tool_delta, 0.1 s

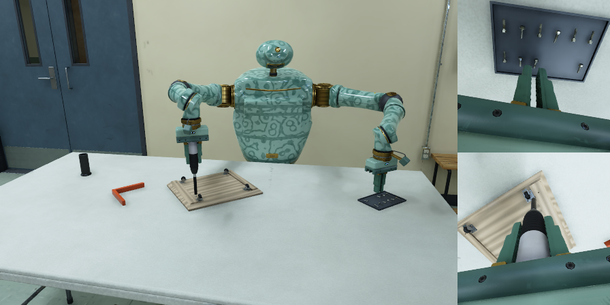R -134 405 1188, 1 100 0, -98 1 -18, 31. L 552 543 1216, 0 100 0, -92 0 -39, 9. Base. Camera 578, -1 30 95, 100 2 0

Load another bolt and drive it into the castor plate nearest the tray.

R500500504500500500469 L500500500500500500501
